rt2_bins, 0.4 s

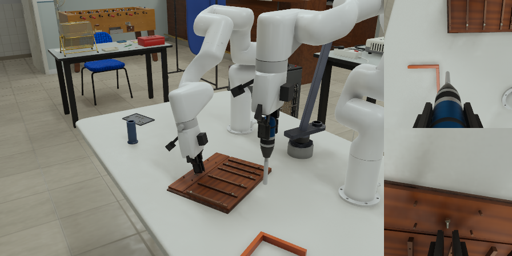R 452 -40 56, -14 20 -97, -81 -58 0, 10. L 431 297 319, -1 0 -100, -91 -41 0, 37. Camera 1018 978 688, -44 -81 -39, -88 48 -3

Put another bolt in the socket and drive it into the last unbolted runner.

0 128 129 122 128 127 126 226 128 128 128 128 128 128 176
